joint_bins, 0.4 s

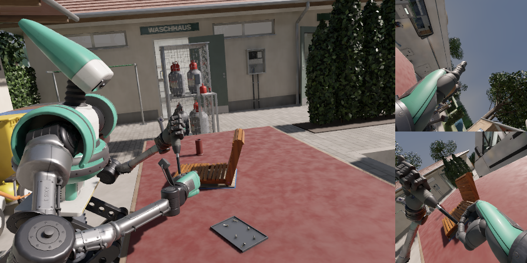R joints 23 65 -41 125 142 -21 -13, 391 -35 116, -28 93 -23, 95 31 9, 0, tips 18 41 106, 19 53 108, 6 45 62, -10 43 56, -22 42 51. L joints 7 21 -18 132 127 -33 12, 369 -2 321, -34 -79 51, -94 26 -23, 0, tips 67 -95 79, 22 -47 81, 5 -44 79, -11 -38 76, -29 -44 76. Torso joints 177. Base. Camera 361 -936 481, 11 97 -22, 99 -14 -9

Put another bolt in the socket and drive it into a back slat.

179 154 72 147 96 161 204 0 128 128 128 128 128 128 128 128 128 128 128 128 128 128 128 128 128 128 128 128 128 128 1 128 128 128 128 129 127 128 128 128 128 128 128 128 128 128 128 128 128 128
